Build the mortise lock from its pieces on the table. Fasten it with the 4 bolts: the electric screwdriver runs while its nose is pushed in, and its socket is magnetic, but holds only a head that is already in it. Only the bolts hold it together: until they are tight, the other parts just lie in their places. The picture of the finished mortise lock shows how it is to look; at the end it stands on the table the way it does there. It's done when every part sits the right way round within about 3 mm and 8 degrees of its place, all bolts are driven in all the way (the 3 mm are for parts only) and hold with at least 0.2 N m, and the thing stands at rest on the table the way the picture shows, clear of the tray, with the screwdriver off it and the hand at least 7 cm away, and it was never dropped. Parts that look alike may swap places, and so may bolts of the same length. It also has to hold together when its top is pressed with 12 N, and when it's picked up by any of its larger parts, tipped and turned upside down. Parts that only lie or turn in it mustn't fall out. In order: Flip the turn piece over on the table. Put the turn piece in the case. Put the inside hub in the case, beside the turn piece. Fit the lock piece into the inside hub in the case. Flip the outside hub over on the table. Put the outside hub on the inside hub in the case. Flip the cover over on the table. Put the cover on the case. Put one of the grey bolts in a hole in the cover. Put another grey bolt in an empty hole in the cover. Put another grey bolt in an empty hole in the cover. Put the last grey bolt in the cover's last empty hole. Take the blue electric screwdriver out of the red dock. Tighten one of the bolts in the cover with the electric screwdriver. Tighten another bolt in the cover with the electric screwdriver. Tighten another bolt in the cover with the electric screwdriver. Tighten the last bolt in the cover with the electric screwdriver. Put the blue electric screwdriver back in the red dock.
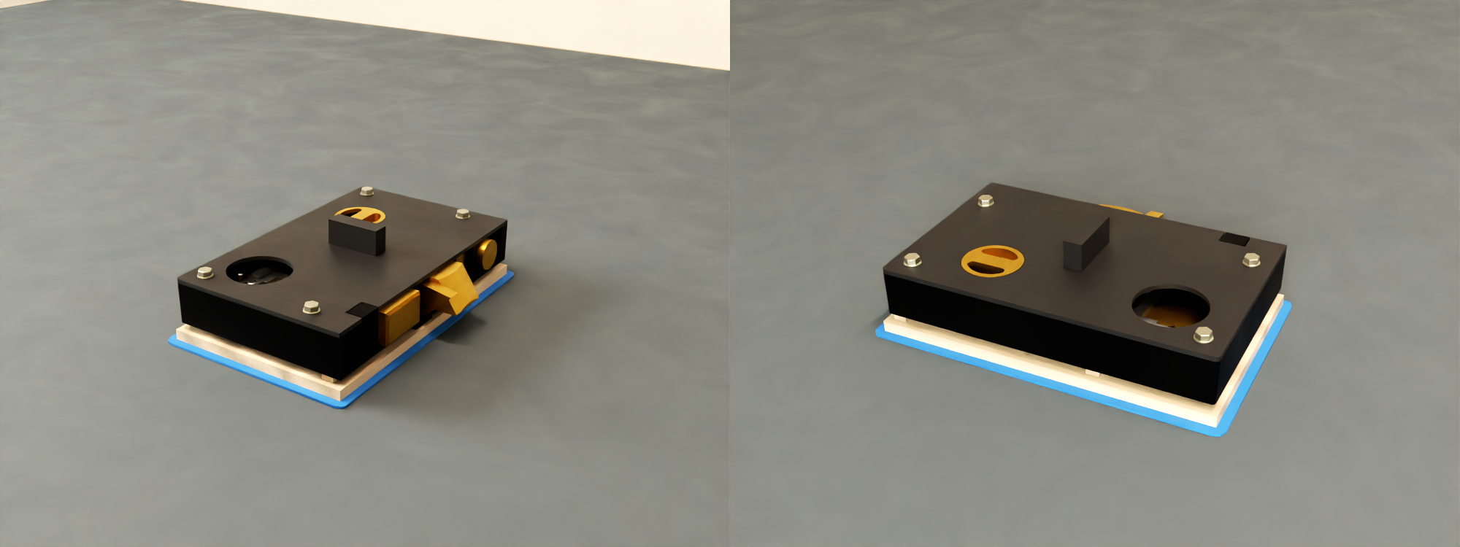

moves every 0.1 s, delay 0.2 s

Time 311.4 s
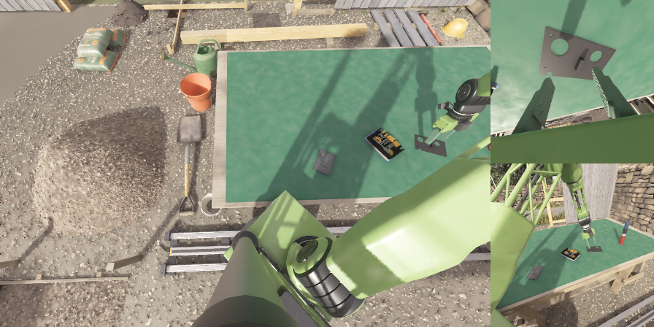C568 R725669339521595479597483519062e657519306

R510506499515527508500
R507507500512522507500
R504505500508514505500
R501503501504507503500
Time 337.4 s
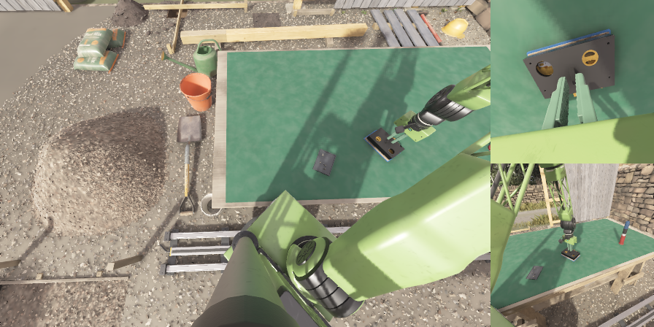C568 R670668343501600501445499584013e635500303

R500494501
hold
R500500500
hold
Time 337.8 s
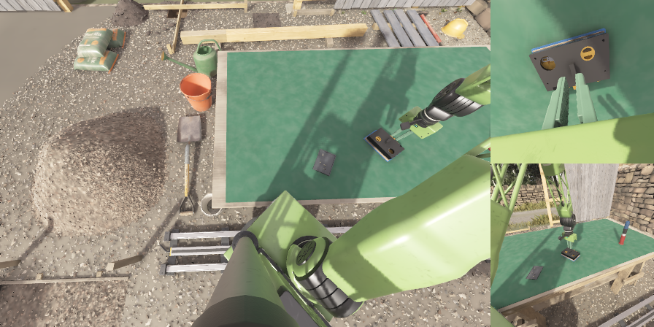C568 R670664343501600501445499584013e633498302

hold
B498502499
B493507498
B486513496
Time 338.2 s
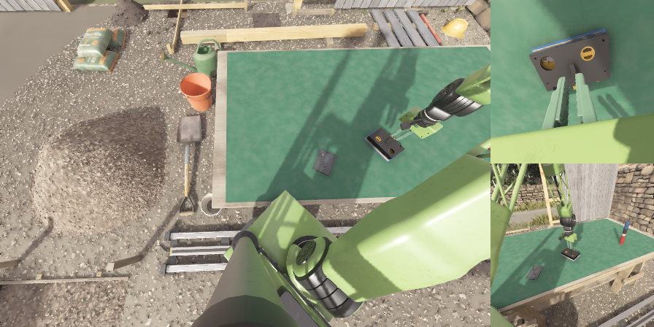C568 R670664343501600501445499584013e632498301

B478519495
B472524493
B467529491
B462533490
